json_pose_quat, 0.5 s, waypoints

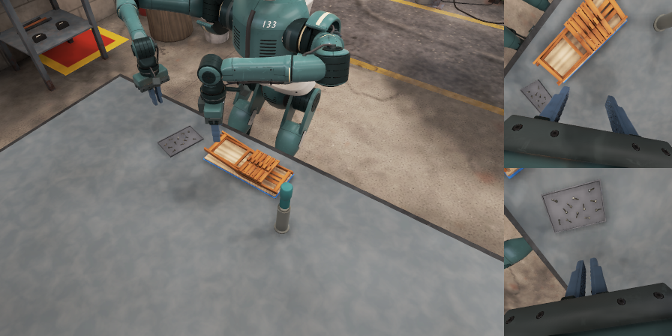R 406 -229 905, 0 0 -100, 97 -26 0, 10. L 469 107 988, -1 0 -100, 84 55 -1, 62. Base. Camera 1038 621 1704, -53 -37 -76, -57 82 0
{"right": {"position": [0.406, -0.229, 0.905], "rotation": [0.001, -0.793, -0.609, 0.001], "gripper": 0.010}, "left": {"position": [0.469, 0.107, 0.988], "rotation": [0.004, -0.476, -0.880, 0.002], "gripper": 0.062}, "base": [0.000, 0.000, 0.000]}

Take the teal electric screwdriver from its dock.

{"right": {"position": [0.417, -0.138, 0.919], "rotation": [-0.001, -0.828, -0.560, -0.001]}, "left": {"position": [0.497, 0.239, 1.025], "rotation": [0.004, -0.610, -0.793, 0.002]}}
